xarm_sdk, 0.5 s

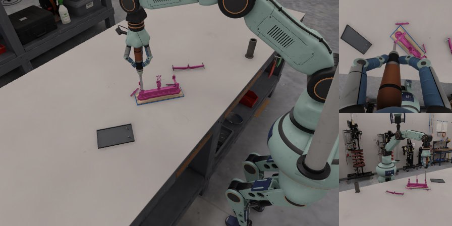R 603 172 226, -2 1 -100, -40 -92 0, 22, tips 0 -25 145, 15 7 144, -15 7 144. Base. Camera -13 787 836, 42 -55 -73, -80 -60 -1
arm.set_servo_cartesian([602.7, 171.9, 225.9, -179.7, 1.4, -23.6])
arm.set_gripper_position(134)
arm.move_thumb(0.0, -25.2, 145.3)
arm.move_index(14.6, 7.0, 143.8)
arm.move_middle(-14.7, 7.0, 143.6)
base.move(0.0, 0.0, 0.0)

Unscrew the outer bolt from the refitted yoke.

arm.set_servo_cartesian([608.0, 173.1, 224.0, -179.7, 1.4, 28.7])
arm.set_gripper_position(47)
arm.move_thumb(-2.0, 4.6, 128.9)
arm.move_index(-2.5, -6.0, 131.8)
arm.move_middle(11.8, -18.5, 117.2)
